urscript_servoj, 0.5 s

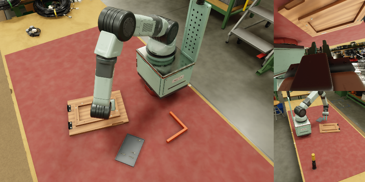R joints -21 54 6 101 -33 68 -13, 370 43 887, -31 -63 -71, 89 -45 0, 24. Camera 552 655 1690, -33 -57 -76, -86 51 -1
servoj([-0.3712, 0.9463, 0.1060, 1.7628, -0.5673, 1.1848, -0.2191])
rq_move(190)

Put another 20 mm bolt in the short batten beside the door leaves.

servoj([-0.6722, 1.0704, 0.1482, 1.6738, -0.6998, 1.2945, -0.1946])
rq_move(207)
